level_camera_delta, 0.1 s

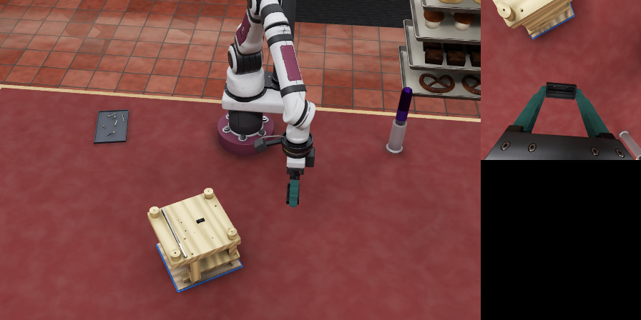R 115 1054 969, 1 100 0, 10 0 100, 59. Camera 1224, -1 70 71, 100 1 0

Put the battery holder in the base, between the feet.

R448492486500486501490
